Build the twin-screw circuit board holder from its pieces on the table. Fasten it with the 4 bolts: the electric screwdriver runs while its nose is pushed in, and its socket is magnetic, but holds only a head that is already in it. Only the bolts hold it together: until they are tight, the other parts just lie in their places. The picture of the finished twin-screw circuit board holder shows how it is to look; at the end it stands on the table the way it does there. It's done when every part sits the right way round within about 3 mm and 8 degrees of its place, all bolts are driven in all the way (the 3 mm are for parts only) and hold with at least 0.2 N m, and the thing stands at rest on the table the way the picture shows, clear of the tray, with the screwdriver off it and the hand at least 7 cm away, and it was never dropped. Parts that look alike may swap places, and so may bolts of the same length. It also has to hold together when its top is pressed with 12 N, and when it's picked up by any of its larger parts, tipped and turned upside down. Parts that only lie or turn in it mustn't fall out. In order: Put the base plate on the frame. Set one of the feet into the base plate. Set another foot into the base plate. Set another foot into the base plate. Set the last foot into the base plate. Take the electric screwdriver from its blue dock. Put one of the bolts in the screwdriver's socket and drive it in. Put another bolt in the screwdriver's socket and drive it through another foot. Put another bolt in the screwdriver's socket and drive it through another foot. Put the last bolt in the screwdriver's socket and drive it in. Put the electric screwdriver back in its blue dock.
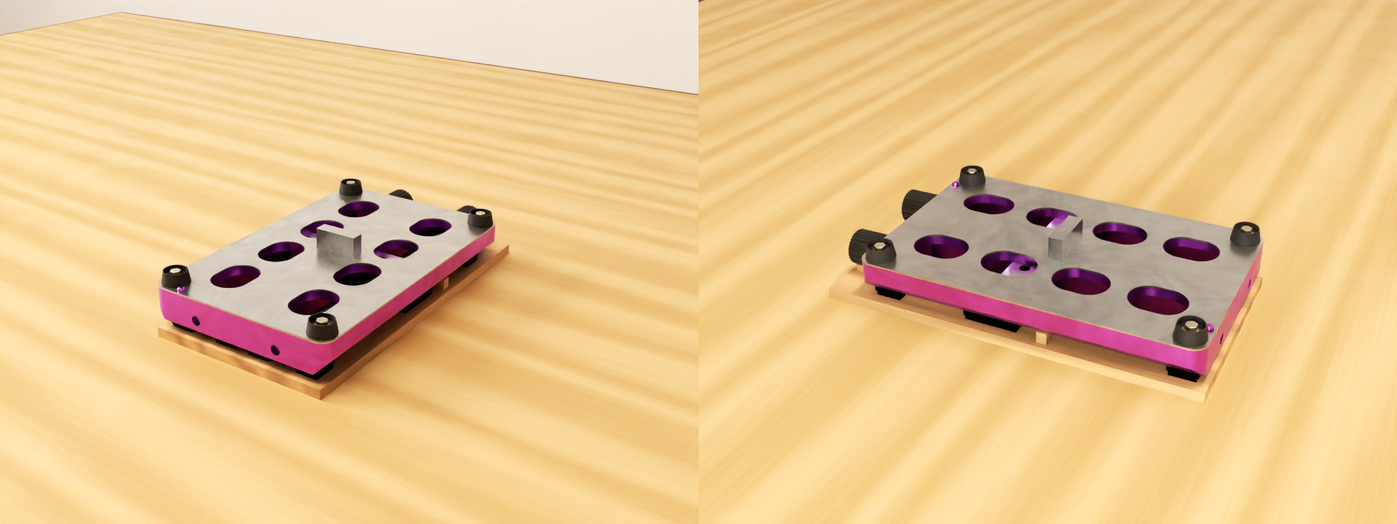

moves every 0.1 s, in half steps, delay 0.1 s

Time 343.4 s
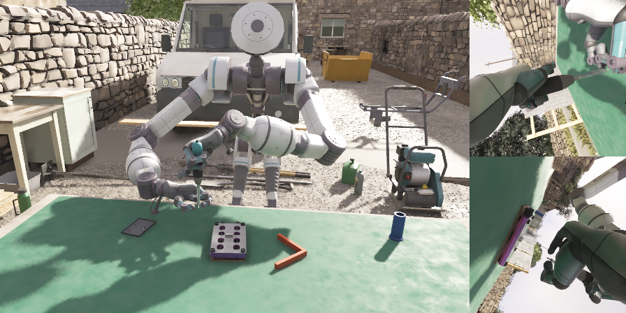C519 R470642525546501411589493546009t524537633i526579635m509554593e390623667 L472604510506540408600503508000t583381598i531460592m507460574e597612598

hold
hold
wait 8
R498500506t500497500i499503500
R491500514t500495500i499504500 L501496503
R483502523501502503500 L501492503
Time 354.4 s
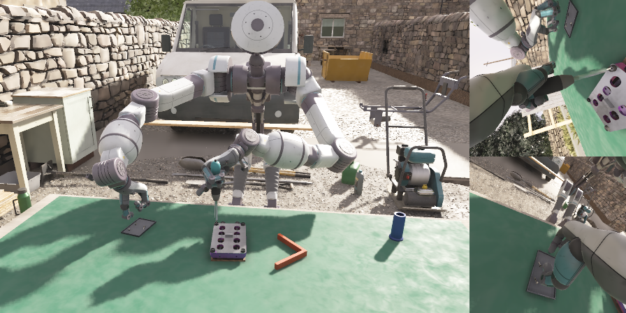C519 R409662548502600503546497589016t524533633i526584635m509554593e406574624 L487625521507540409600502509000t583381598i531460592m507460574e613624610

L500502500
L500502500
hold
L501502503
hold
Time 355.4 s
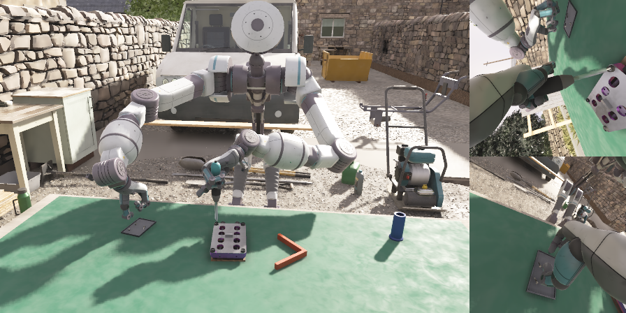C519 R409662548502600503546497589016t524533633i526584635m509554593e406574624 L487626521507540409600502509000t583381598i531460592m507460574e613625610

hold
hold
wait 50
L499496502
hold
L499494502
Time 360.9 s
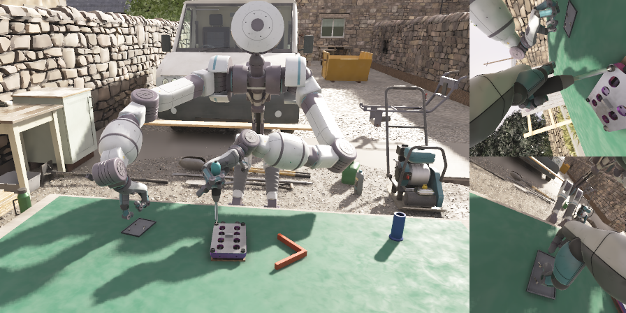C519 R409662548502600503546497589016t524533633i526584635m509554593e406574624 L487626521507540409600502509000t584381598i531460591m507460574e613625610

hold
L502498501
L502502501
hold
L499502502
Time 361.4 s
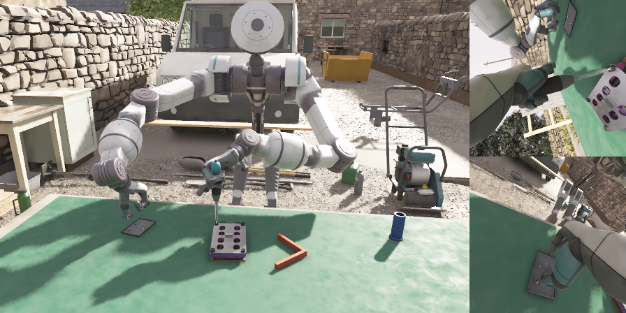C519 R409662548502600503546497589016t524533633i526584635m509554593e406574624 L487625521507540409600502509000t584381598i531460591m507460574e613625610

L497502501
hold
L500502500
L500504500
L500498500
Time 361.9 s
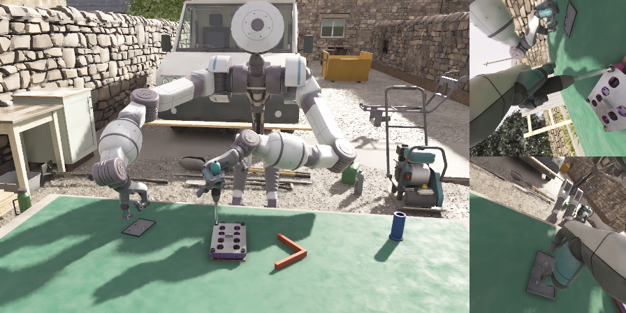C519 R409662548502600503546497589016t524533633i526584635m509554593e406574624 L487626521507540409600502508000t584381598i531460591m507460574e613625610

hold
hold
hold
hold
hold
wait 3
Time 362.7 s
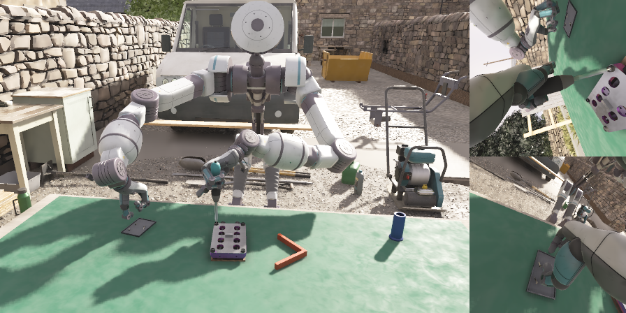C519 R409662548502600503546497589016t524533633i526584635m509554593e406574624 L487626521507540409600502509000t584381598i531460591m507460574e612625610

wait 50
L500496500
L500494500
hold
L499498502
hold
L499502502
hold
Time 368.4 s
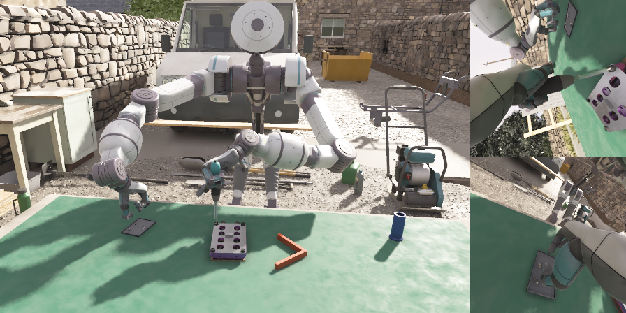C519 R409662548502600503546497589016t524533633i526584635m509554593e406574624 L486625521507540409600502509000t584381598i531460591m507460574e612625610

L500502500
L500500500
L500502500
L500504500
L500498500
hold
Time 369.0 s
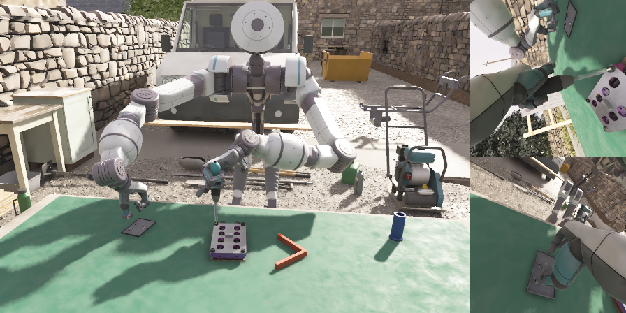C519 R409662548502600503546497589016t524533633i526584635m509554593e406574624 L486626521507540409600502509000t584381598i531460591m507460574e612625610

hold
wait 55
L499498502
L499496502
hold
hold
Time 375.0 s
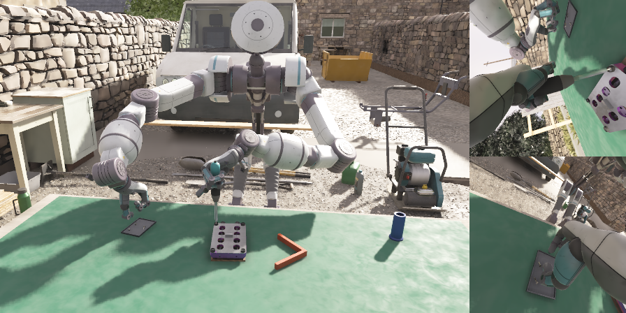C519 R409662548502600503546497589016t524533633i526584635m509554593e406574624 L486626521507540409600502509000t584381598i531460591m507460574e612625610

hold
hold
L500500500
hold
L502502501
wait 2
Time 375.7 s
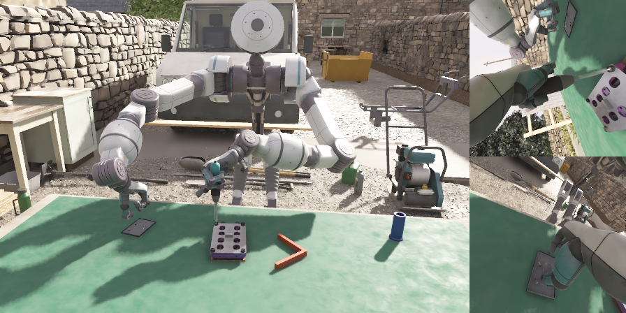C519 R409662548502600503546497589016t524533633i526584635m509554593e406574624 L486626521507540409600502509000t584381598i531460591m507460574e612625610

L499500502
L499502502
L498504499
L500502500
L500502500
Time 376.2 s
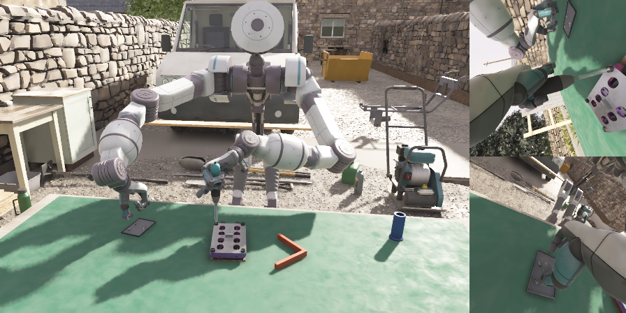C519 R409662548502600503546497589016t524533633i526584635m509554593e406574624 L486627520507540409600502509000t584381598i531460591m507460574e612625610

L501502503
L500502500
L500502500
L500502500
L500498500
hold
L500498500
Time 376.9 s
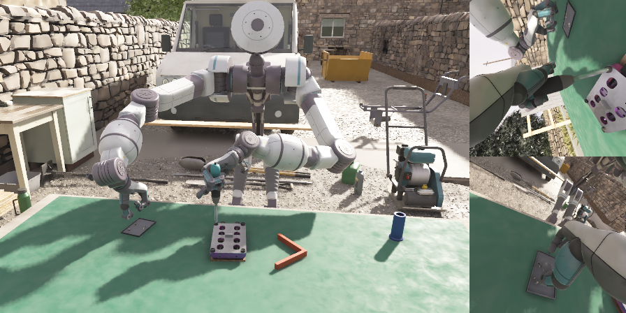C519 R409662548502600503546497589016t524533633i526584635m509554593e406574624 L486627521507540409600502509000t584381598i531460591m507460574e612626610

hold
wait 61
L501500503
L501504503
L501510503
L502512501
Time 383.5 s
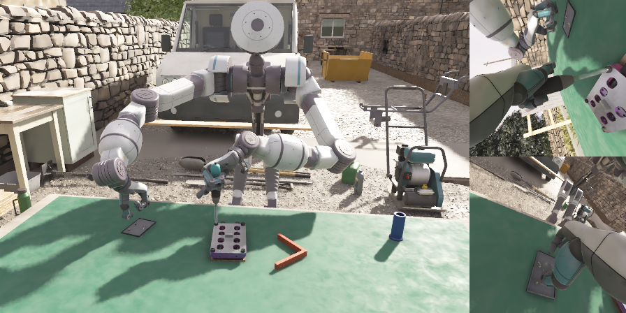C519 R409662548502600503546497589016t524533633i526584635m509554593e406574624 L486627521507540409600502508000t584381598i531460591m507460574e612626611

hold
L501508498
hold
L500510500
L500510500
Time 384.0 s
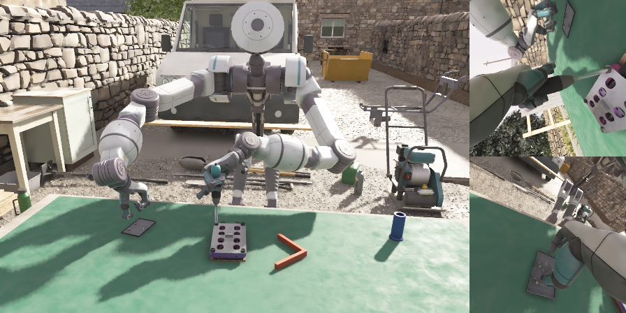C519 R409662548502600503546497589016t524533633i526584635m509554593e406574624 L487628520507541409600502509000t583381598i530461591m507460574e612626611

hold
hold
L501508498
hold
L501508498
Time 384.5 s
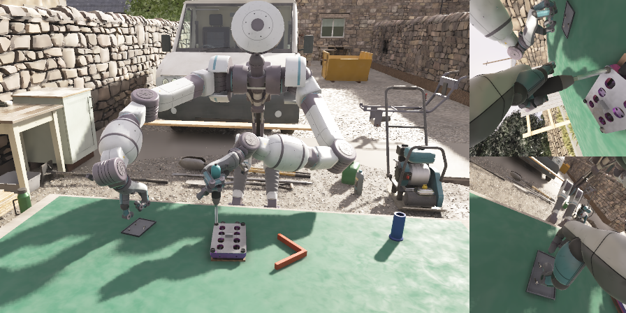C519 R409662548502600503546497589016t524533633i526584635m509554593e406574624 L487629520507541409600502508000t583381598i530461591m507460573e612626611

L501510498
hold
hold
hold
hold
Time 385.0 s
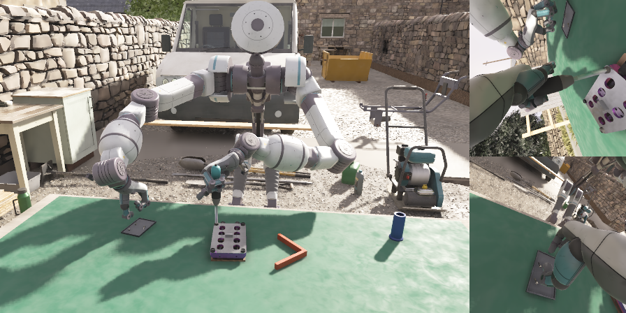C519 R409662548502600503546497589016t524533633i526584635m509554593e406574624 L487629520507541409600502508000t583381598i530461591m507460573e612626611

L502510501
hold
hold
hold
L499510502
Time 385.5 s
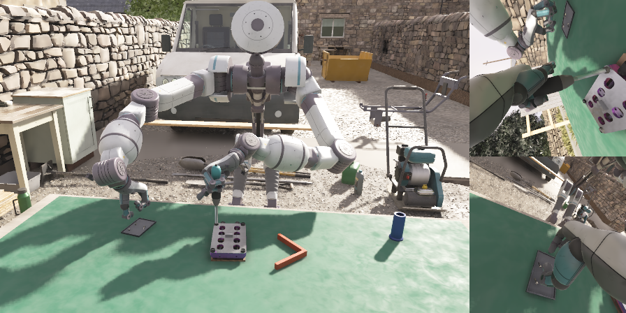C519 R409662548502600503546497589016t524533633i526584635m509554593e406574624 L487629520507541409600503509000t583381598i530461591m507460573e612626611

hold
hold
L499510502
hold
hold
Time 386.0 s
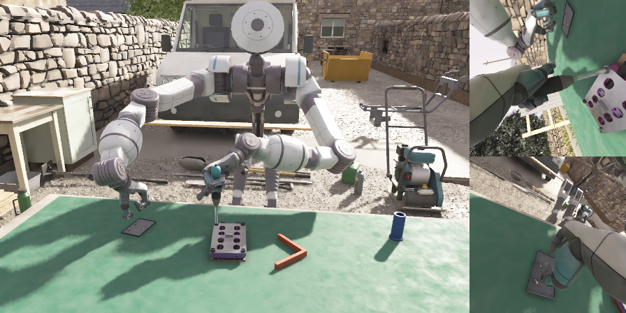C519 R409662548502600503546497589016t524533633i526584635m509554593e406574624 L487629520507541409600502509000t583381598i530461591m507459573e612626611

L498510499
hold
hold
hold
L500510500
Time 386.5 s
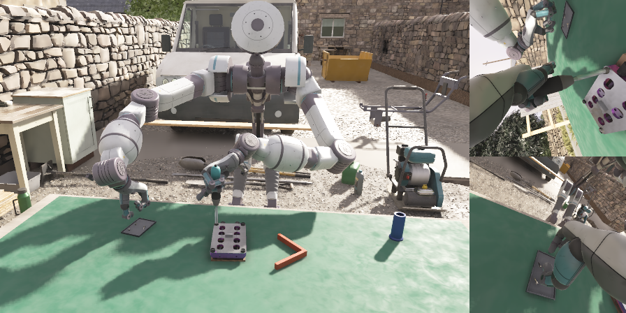C519 R409662548501600503546497589016t524533633i526584635m509554593e406574624 L487629520507541409600502508000t583381598i530461591m507459573e612626611

hold
hold
L500510500
hold
L502510501
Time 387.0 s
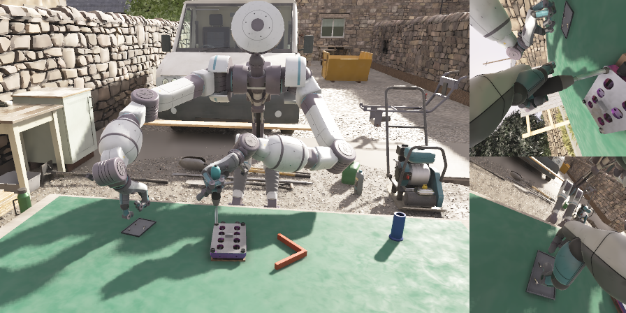C519 R409662548502600503546497589016t524533633i526584635m509554593e406574624 L487630520507541409600502508000t583381598i530461591m507459573e612626611

hold
L500510500
hold
L500510500
Li501500493
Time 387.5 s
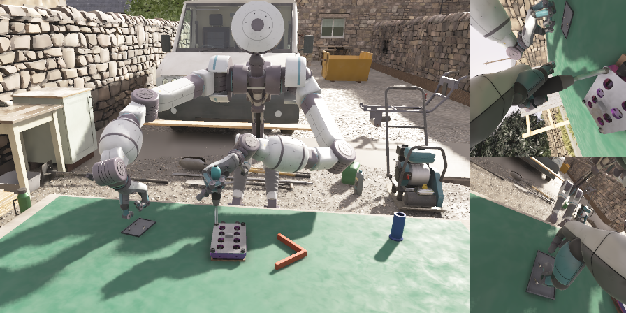C519 R409662548502600503546497589016t524533633i526584635m509554593e406574624 L487630520507541409600502508000t583381598i530461591m507459573e612627611

Li501500493
L501510498i501500493
L500512500i500500492
hold
L500510500
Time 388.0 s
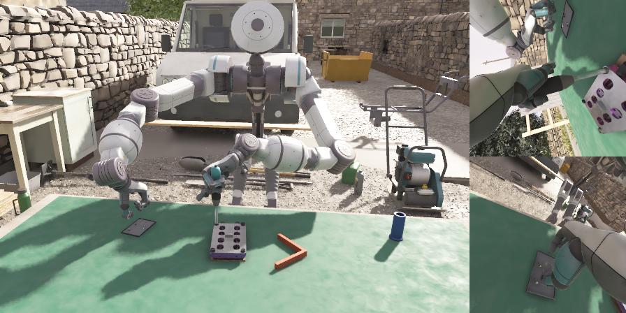C519 R409662548502600503546497589016t524533633i526584635m509554593e406574624 L487630520507541409600502509000t584381597i531461590m507460573e612627611

hold
hold
hold
hold
L502512501
